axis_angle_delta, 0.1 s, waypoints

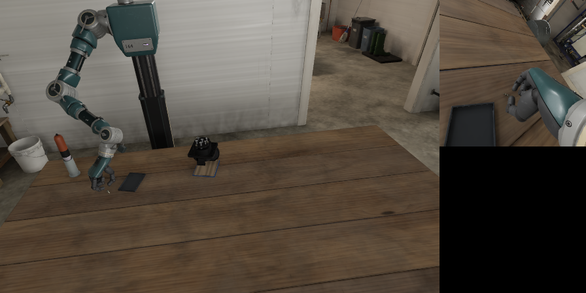R 549 -161 21, 8 7 -99, 68 -73 0, 5, tips 18 32 106, 18 61 108, 6 44 74, -10 40 66, -21 39 59. Base. Camera 1443 253 761, -83 7 -56, 12 99 -6

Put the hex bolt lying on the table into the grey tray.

position: 0.3 0.2 -1.5; rotation: 1.00 -0.07 0.04 0.4; gripper: 0.5; thumb: 0.0 0.0 -0.1; index: 0.0 0.1 0.0; middle: 0.0 0.0 0.0; ring: 0.0 0.0 0.0; little: 0.0 0.0 0.1
base: 0.0 0.1 0.0
